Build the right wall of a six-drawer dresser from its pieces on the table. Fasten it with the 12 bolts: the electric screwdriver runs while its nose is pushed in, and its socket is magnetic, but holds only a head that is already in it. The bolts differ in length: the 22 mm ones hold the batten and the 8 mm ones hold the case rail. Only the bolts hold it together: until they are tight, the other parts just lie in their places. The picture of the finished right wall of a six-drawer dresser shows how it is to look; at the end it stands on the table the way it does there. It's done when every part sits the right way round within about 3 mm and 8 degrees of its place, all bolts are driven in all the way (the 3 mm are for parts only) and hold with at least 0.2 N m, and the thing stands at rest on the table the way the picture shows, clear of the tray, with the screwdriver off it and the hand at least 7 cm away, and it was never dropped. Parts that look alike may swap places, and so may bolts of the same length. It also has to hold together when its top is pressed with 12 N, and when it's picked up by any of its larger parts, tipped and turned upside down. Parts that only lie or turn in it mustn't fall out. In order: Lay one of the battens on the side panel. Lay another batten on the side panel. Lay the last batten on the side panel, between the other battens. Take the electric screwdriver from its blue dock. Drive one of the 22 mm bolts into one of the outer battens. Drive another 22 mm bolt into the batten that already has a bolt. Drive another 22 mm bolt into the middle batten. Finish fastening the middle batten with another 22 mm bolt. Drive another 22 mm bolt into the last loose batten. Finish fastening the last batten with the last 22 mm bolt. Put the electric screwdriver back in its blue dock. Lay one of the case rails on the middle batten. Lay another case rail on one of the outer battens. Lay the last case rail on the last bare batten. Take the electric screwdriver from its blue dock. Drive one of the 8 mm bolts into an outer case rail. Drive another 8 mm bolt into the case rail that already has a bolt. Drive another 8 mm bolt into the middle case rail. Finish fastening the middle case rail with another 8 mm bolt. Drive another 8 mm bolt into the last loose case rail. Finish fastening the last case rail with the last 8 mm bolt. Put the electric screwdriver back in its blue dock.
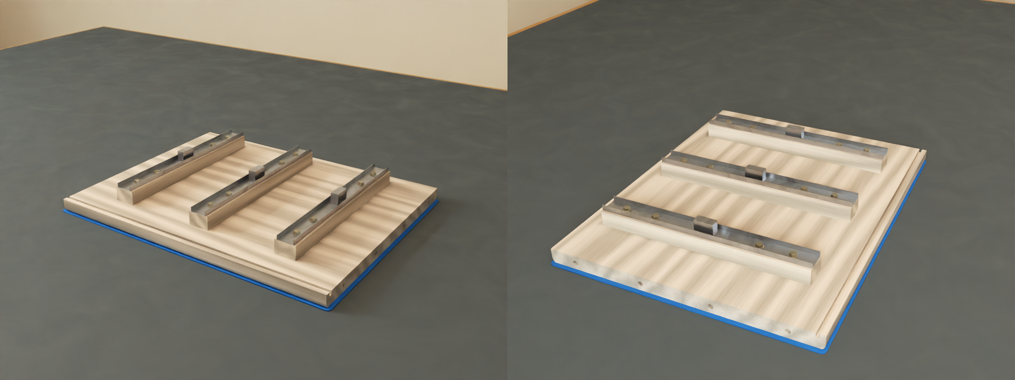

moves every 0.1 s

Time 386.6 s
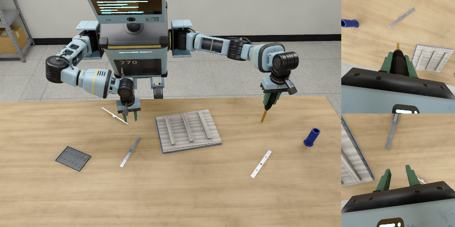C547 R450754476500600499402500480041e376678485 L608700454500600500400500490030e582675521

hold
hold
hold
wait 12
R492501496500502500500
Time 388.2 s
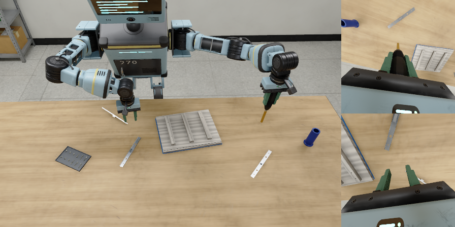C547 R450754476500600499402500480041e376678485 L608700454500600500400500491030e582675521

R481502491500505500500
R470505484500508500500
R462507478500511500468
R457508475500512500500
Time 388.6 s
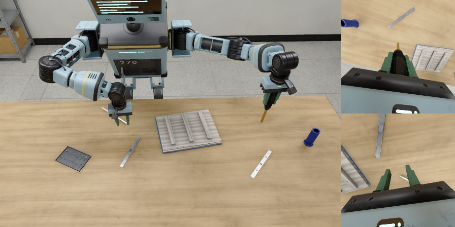C547 R438756469500600499400500492035e366679488 L608700454500600500400500491030e582675521

R454508475500513500500
R453508475500513500500e469503513
R452508474500513500500
R454507474500512500500
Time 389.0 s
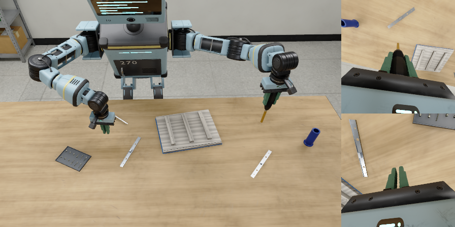C547 R418760458500600499401500511007e352682493 L608700454500600500400500491030e582676521

R456507475500512500500
R456507476500513500500
R455507476500513500500e484504510
R457506477500512500500
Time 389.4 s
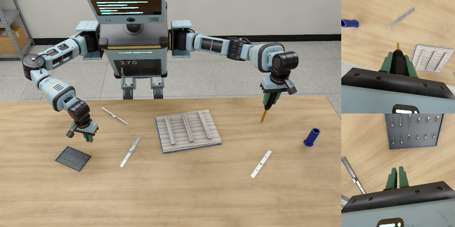C547 R398763448501600500405501530007e344684498 L608700454500600500400500491030e582676521

R462503480500510500500
R472505485500508501500
R483508490499505501500
R492507495
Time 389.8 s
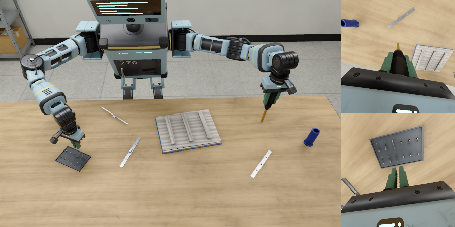C547 R386765441500600500409500541007e341687500 L608700454500600500400500491030e582676521

hold
R500501500500500500500
hold
R500500500
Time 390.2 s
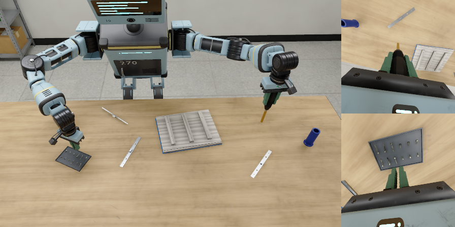C547 R385766440500600499409500541007e341687500 L608700454500600500400500491030e582676520

hold
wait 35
R498500496
R496500489
R495502483
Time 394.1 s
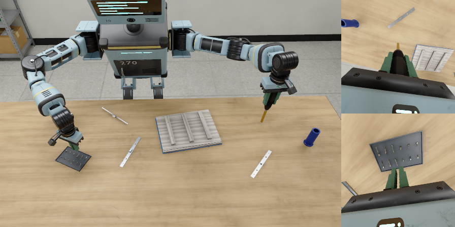C547 R384766438500600499409500541007e342687499 L608700454500600500400500491030e582676520

R495505481
R496507485
R497509492
R499507497
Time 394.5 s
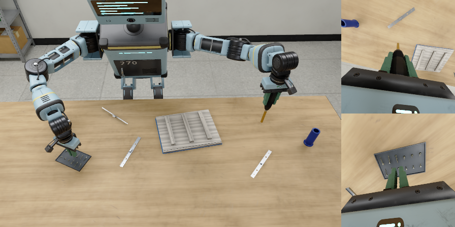C547 R383769432500600500409500541007e346690496 L608700454500600500400500491030e582676520

R499504499
hold
hold
hold
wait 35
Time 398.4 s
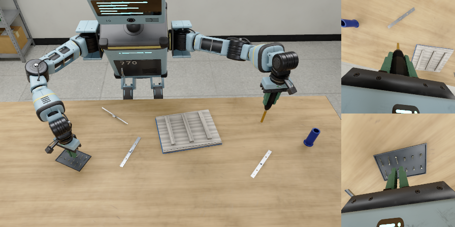C547 R382770432500600499409500541007e346690496 L608700454500600500400500491030e582676520

R499503498
R497510494500499500500
R496514491
R496514493
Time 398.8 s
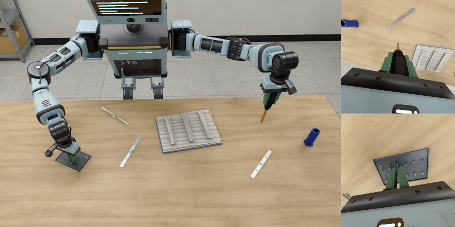C547 R381774429500600500408500540007e348693495 L608700454500600500400500491030e582676520

R497511496
R498510498
R500507499
R500504500
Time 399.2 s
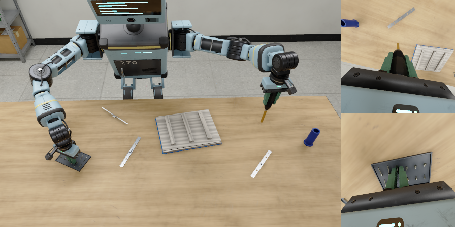C547 R381777428500600499409500540007e349695494 L608700454500600500400500491030e582676520

hold
R500502500500500500493
hold
hold
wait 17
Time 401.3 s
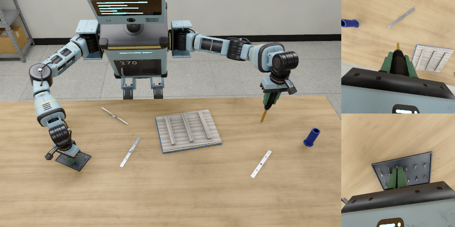C547 R381777428500600499409500540002e349695494 L608700454500600500400500491030e582676520

R500499500 L497500500
R501489502500498499500e497490502 L486503502500500502500
R506477505499494497500 L474506503500500505500
R520469511498483492500 L462510504499501507500e513510515
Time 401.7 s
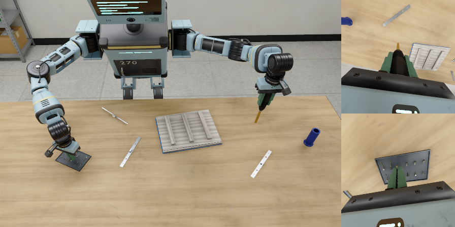C547 R383771430503600498406504534002e348692495 L600702455496600500401496491030e584678523

R533469517498472488500 L452513505499501509500
R540473521496465485500 L447514507500501510500e511511515
R543478523494462483500 L447514507500501510500
R545483524491462483500 L447512506500501510500
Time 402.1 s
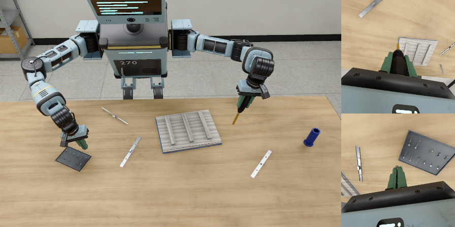C547 R401760439526596499405526481002e341690500 L578708458483599499402483492030e589683530

R545487525489462483500 L446511505500501510500
R545492524486463482500 L447512505500501510500
R545496522484464482500 L449513506500501510500e503508505
R546499521482465482500 L448513504499501510500
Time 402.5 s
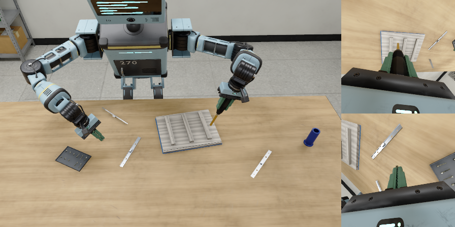C547 R421756449551586500439536429002e338695502 L556714460470595499405470494030e591688531

R547502522479466482500e501519502 L447512503499500510500
R546507524477468482500 L446511502500500510500
R544510524475470482500 L446510502499501511500
R540514522477474484500 L445513502499501510500
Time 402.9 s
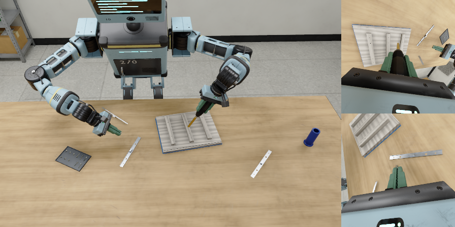C547 R441759459571571502487515402002e339705503 L533719461456590498410456495030e590691530

R534512517481480487500 L447513502499501510500
R527510512488487491500 L447513502500501510500
R520506505494494496500 L448512503499501510500
R510503502 L447511505499501510500
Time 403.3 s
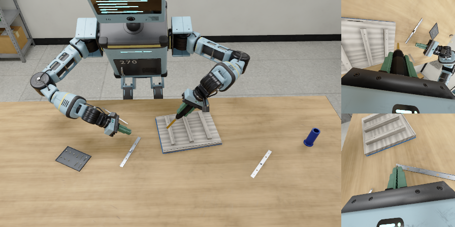C547 R452762463578563503504500400002e343714502 L511725462444583498417444497030e587696525

L446511506499500510500
L446511505499500510500
L449511503499501509500
L456511503499501508500e487512486
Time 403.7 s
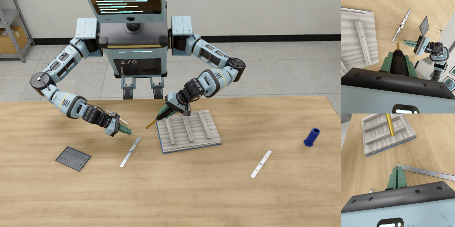C547 R452762464578563503504500400002e343714502 L489730464434575498425434498030e581703519

Re500498498 L462510503499500507500
L472509502500500505500
L482509501
L491506500500500501500
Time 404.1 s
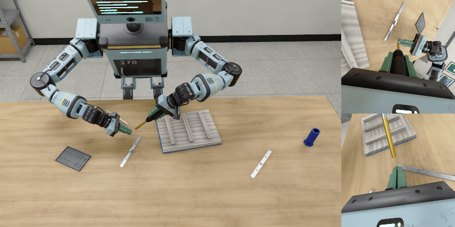C547 R452763464578563503504500400002e343713502 L478734465430571498429430498030e577707514

hold
hold
hold
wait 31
R503499500
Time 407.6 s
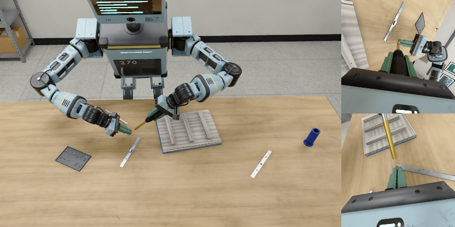C547 R452763464578563503504500400002e343713502 L478734465430571498429430498030e576707514

R507497501
R508495502
R506495502
R504496501
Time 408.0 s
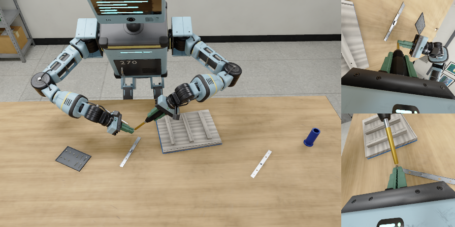C547 R455761464578563503504500400002e345713500 L478734465430571498429430498030e576707514

R503497500
R503497500
R502498501
R502499501
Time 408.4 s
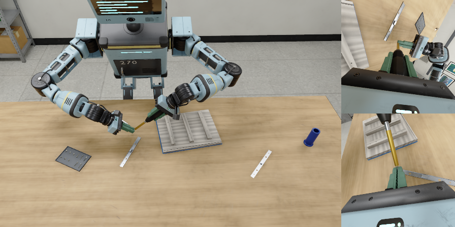C547 R456760464577563503504500400002e345712500 L478734465430571498429430498030e576707514

R502499499
R502499499500500500500
R502499501500500501500
R502499502500500504500 L499500500502498500500
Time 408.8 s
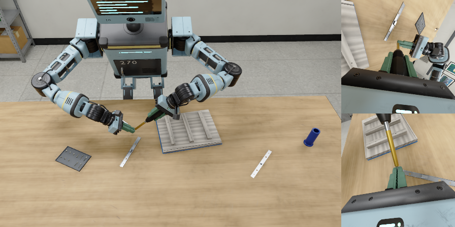C547 R456760464576565503504501400002e346712499 L478734465430571498429430498030e576707514

R501498501500500508500 L499500500506493501500
R501497500500500511500 L498499500512487501500
R501496500499500511500 L499500500518481502500
R501496500499500508500 L498500500523477502500
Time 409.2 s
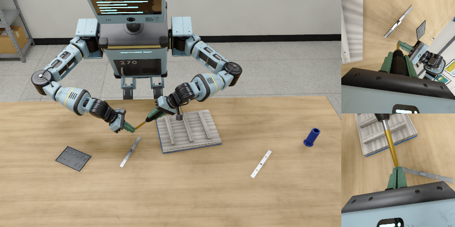C547 R456759464565576502503500400002e349705495 L478734465430571498433433468030e577706514

L498501501525475502500
L498501501525475501500e501493499
L498501500525475502500
L498501500525475502500
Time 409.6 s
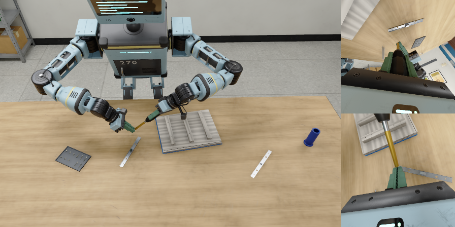C547 R456759464564577503503500400002e350704495 L478734465429571499454452425030e577704514

L498500500525475502500
L498500501523476501500
L498500501520479502500
L499500500514486502500
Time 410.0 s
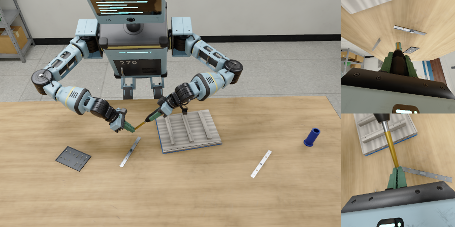C547 R456759464564577503503500400002e350704495 L478734465429571498482480404030e577703514

L499500500507494501500
hold
hold
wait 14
R501500500500500499514
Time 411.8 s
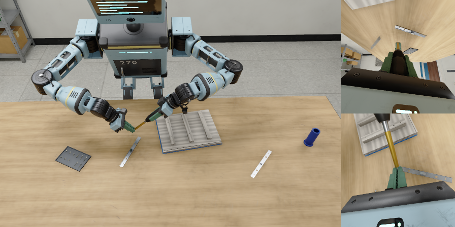C547 R456759464564577503503500400002e350704495 L478734464429571499485483403030e577703514

R501500500500500499507
hold
R500500500
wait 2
R498498500501501500500
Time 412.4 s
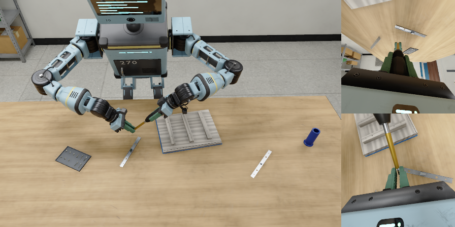C547 R456759464564576503503500400009e350704495 L478734465429570499485483403030e577703514

R490491499502503501500
R479487496505507503500e488485506 L502499500499501499500
R465492491512518508500 L509493500495505495500
R455502487519529513500 L516486499491511491500
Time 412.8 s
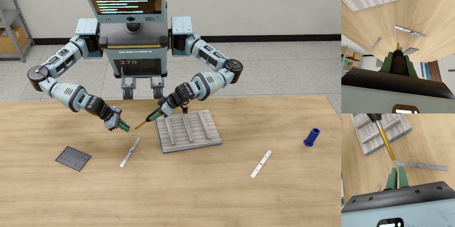C547 R447756462560580501489510401007e346699497 L479733464431572499481480404030e577701514

R451507485522534515500 L521486499486520485500
R451507483521536515500 L522487497481528480500
R451508483518538515500 L521489496481532477500e489476487
R453508482516539515500e496485502 L521491495483534477500
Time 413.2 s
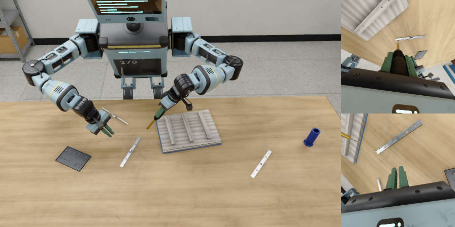C547 R426759455541591500437528428007e341694500 L488728464453588501441469425030e575693510

R454508483514539515500 L522493496486535478500
R454508483511540515500 L523494496489536478500
R452511485509541515500 L522497497492536478500
R452510486507541515500 L519498497495533480500e487485491
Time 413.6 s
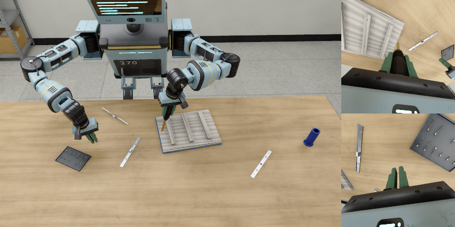C547 R405763447520598498404519482007e340689501 L498726462484599501405485471030e569686506

R455511487506539514500e502494499 L515501497497525485500
R462511488503533512500 L510503498499516490500
R474510490501522508500 L505502498
R485513496501512505500 L502503500500502498500
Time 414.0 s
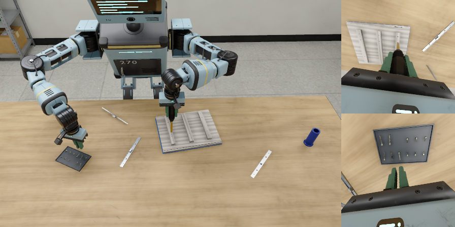C547 R388768443502600499405503530007e341688500 L502727461501600501400501497030e566683504

R494506497500506502500
R499502499500502501500
R500500500
hold
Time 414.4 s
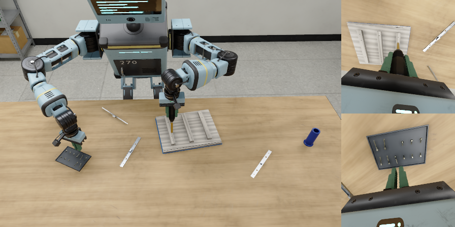C547 R386770442500600499406500535007e341689500 L502727461501600500400501497030e566683504

hold
hold
hold
hold
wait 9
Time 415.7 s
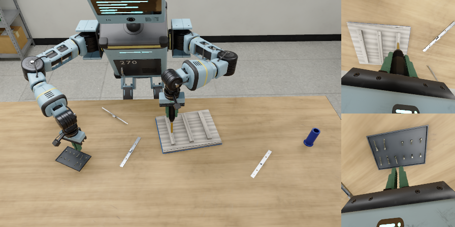C547 R386770442500600499406500535007e341689500 L502727461501600500400501497030e566683504

hold
hold
hold
hold
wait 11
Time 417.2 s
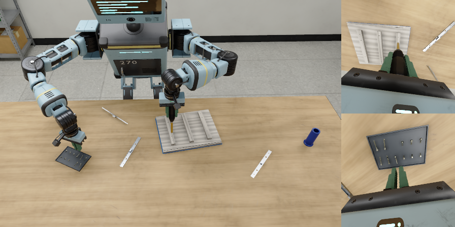C547 R386770442500600499406500535007e341689500 L502727461501600500400501497030e566683504

hold
hold
hold
hold
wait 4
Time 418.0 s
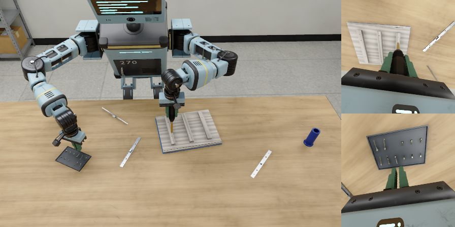C547 R386770442500600499406500535007e341689500 L502727461501600500400501497030e566683504

hold
hold
hold
hold
hold
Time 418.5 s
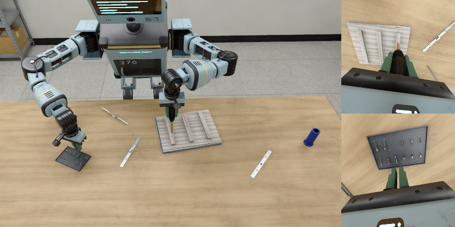C547 R386770442500600499406500535007e341689500 L502727461501600500400501497030e566683504

hold
hold
hold
hold
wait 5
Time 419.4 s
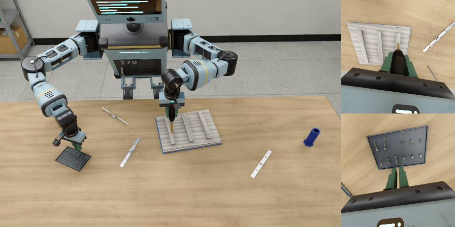C547 R386770442500600499406500535007e341689500 L502727461501600500400501497030e566683504

hold
hold
hold
hold
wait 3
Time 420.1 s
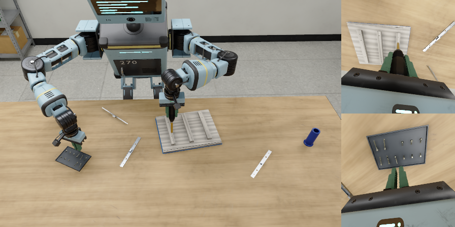C547 R386770442500600499406500535007e341689500 L502727461501600500400501497030e566683504

R499504497 L499503502
R498512492500499500500 L499508506
R497515491 L499510507
R498513493 L499509504
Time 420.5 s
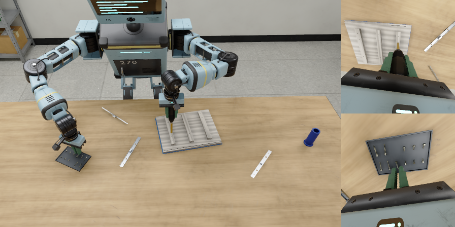C547 R385774439500600500406500534007e343691498 L502731463501600500400501497030e567684504

R499510496 L499506502
R500509498 L500504501
R500506499 L500503500
L500503499
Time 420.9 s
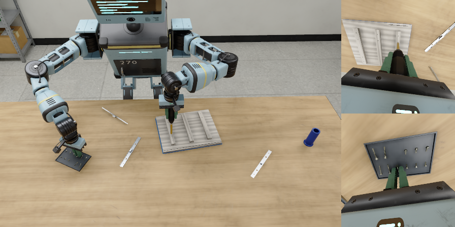C547 R385777438500600499406500534007e344693497 L502733463501600500400501497030e567685504

L500502499
hold
R500501500500500500493 L501502500
hold
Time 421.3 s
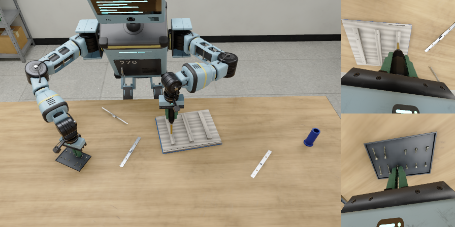C547 R385777438500600499406501534002e344693497 L502733463501600500400501497030e567686504

hold
hold
L500501499500500500500
hold
L500502500
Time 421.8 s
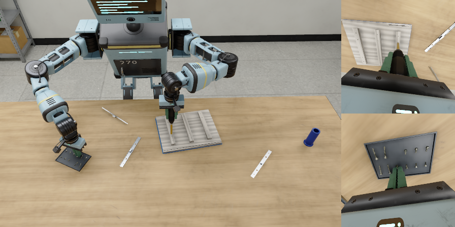C547 R385777438500600499406500534002e344693497 L502733463501600500400501497030e567686504

hold
hold
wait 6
L501504500
L501505499
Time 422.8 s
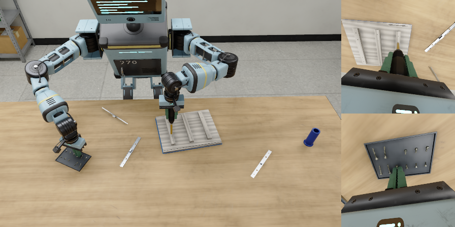C547 R385777438500600499406501534002e344693497 L502733463501600500400501497030e567686504

L501504498
hold
L501503500
L502503501
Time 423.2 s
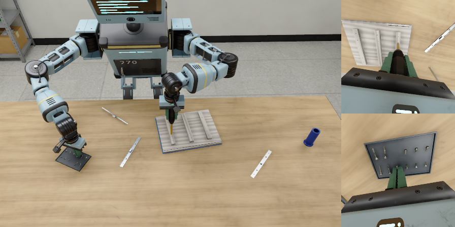C547 R385777438500600499406501534002e344693497 L502734463501600500400501497030e567686504

L501503502
L500503502
L499503501
L498503500
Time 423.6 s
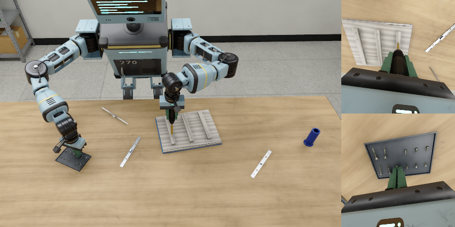C547 R385777438500600499406500534002e344693497 L502735464501600500400501497030e568686505

hold
L499499499
L500499498
hold
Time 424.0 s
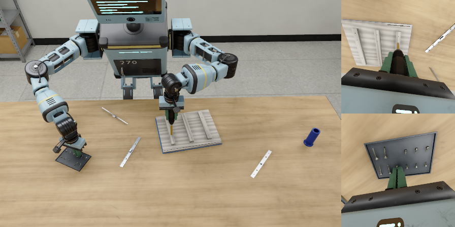C547 R385777438500600499406501534002e344693497 L502735463501600500400501497030e567686504

L501499499
hold
L501499501
hold
